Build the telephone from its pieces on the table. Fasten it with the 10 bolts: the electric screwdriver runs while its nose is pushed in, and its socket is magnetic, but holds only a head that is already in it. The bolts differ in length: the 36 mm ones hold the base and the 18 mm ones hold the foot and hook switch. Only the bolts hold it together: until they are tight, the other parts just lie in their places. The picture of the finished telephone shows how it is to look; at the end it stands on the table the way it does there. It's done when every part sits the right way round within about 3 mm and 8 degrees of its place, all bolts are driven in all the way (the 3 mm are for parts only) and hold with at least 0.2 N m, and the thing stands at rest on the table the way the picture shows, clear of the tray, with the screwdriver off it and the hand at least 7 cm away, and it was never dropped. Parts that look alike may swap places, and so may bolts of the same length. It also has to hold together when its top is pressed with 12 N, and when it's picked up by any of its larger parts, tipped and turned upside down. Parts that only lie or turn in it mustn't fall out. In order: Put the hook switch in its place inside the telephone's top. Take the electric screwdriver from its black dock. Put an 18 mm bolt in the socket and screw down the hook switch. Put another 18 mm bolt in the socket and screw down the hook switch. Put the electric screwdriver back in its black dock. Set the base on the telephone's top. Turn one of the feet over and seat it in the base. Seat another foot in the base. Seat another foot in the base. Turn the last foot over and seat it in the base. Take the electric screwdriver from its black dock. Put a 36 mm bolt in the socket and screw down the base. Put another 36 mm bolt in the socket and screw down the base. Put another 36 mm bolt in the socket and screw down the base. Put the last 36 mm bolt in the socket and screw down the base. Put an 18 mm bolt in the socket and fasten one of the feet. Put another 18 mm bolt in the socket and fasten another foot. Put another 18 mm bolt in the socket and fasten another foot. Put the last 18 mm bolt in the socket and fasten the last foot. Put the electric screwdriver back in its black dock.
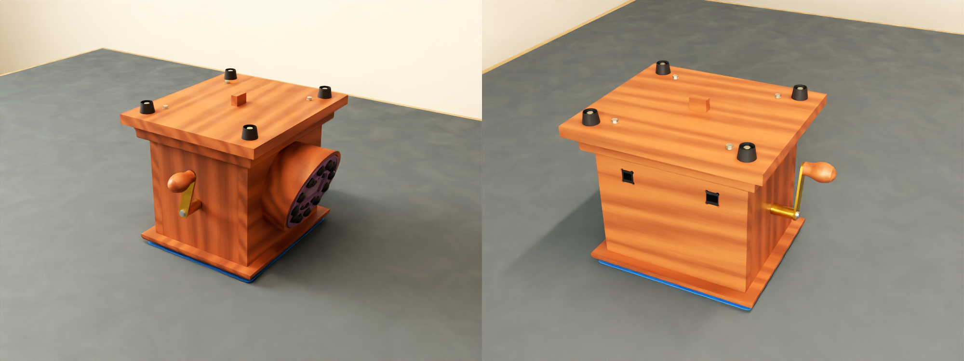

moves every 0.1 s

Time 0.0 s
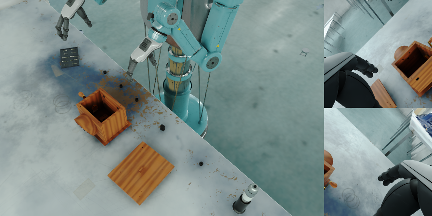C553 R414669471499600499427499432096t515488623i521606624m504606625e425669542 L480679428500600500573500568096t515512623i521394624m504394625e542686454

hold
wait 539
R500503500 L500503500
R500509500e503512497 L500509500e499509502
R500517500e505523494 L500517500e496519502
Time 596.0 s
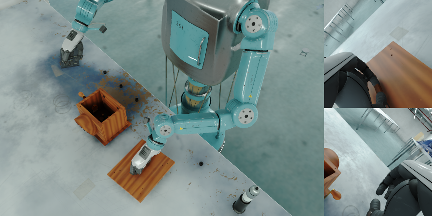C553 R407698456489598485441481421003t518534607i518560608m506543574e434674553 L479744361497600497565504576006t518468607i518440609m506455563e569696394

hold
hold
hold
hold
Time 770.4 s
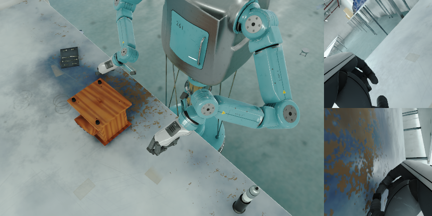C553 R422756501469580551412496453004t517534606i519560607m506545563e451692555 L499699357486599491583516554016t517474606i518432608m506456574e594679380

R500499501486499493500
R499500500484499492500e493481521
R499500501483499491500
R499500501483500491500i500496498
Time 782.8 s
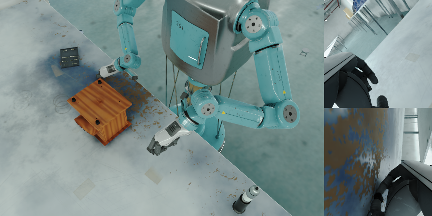C553 R423758500462569561413496450004t517533605i518561607m506544564e451694549 L499699357486599491583516554016t517474606i518432608m506456574e594679380

hold
Ri501496499
hold
hold
hold
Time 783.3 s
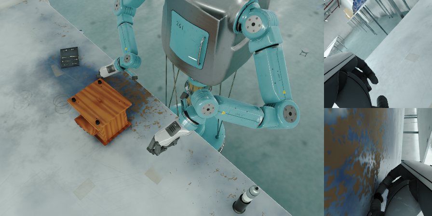C553 R423758500462569561413496450004t517534606i518561607m506545563e451694549 L499699357486599491583516554016t517474606i518432608m506456574e594679380

Ri500496498
R500501500
R500500500
R499496500
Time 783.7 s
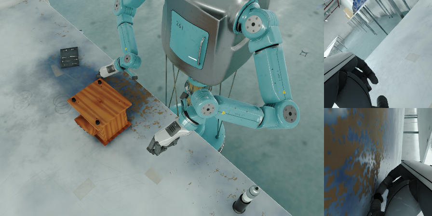C553 R423758500462569561413497450004t517534606i518561607m506545563e451694549 L499699357486599491583516554016t517474606i518432608m506456574e594679380

R499490501
R499485501
R500481500
R500482499
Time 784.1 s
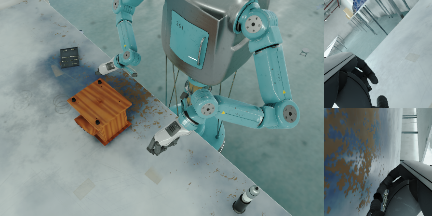C553 R422753501462569561413496450004t517533606i518561607m506545563e450693551 L499699357486599491583516554016t517474606i518432608m506456574e594679380

R500486500e494494502
R500492501
hold
hold
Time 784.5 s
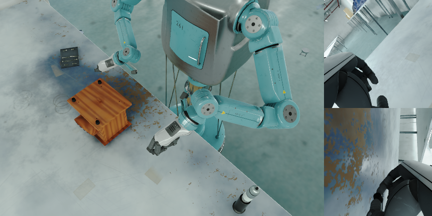C553 R423748501462569561413497450004t517533606i518561607m506545563e448691551 L499699357486599491583516554016t517474606i518432608m506456574e594679380

R500500499
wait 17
Ri501495498
hold
hold
Rt500505498
hold
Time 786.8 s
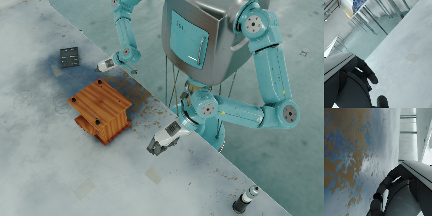C553 R422748500462569561413496450004t517533606i518560607m506545563e448691551 L499699357486599491583516554016t517474606i518432608m506456574e594679380

hold
hold
hold
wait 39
R501498499499500500500
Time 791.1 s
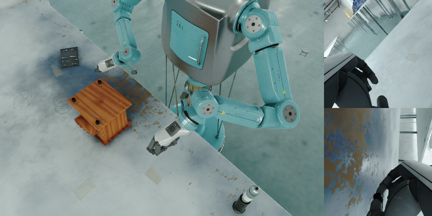C553 R423748500462569561413496450004t517533606i518560607m506545563e448691551 L499699357486599491583516554016t517474606i518432608m506456574e594679380

R502494495497499499500
R505489490494499497500
R508482482490500494500
R510476476486500492500
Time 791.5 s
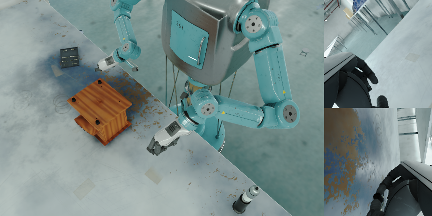C553 R425742494466578553413496450004t517533606i518560607m506545563e448690551 L499699357486599491583516554016t517474606i518432608m506456574e594679380

R511471473484500491500
R512469472484499491500
R512469470484499491500e494497493
R512468470484499491500
